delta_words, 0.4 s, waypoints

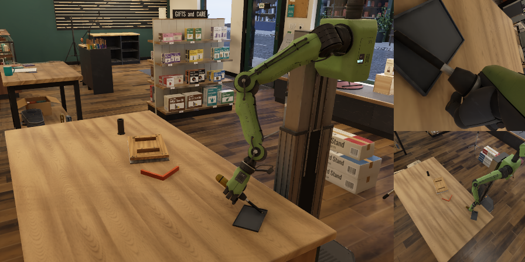R 142 731 1206, -33 87 37, -48 18 -86, 0, tips 35 65 102, 20 39 66, 5 38 66, -10 36 60. Base. Camera 750, 0 34 94, 100 -1 0

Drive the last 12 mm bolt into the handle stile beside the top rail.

R left 1 up 1 near 3 ccw 1t500501499i500508491m500508494r499508494 B500500500
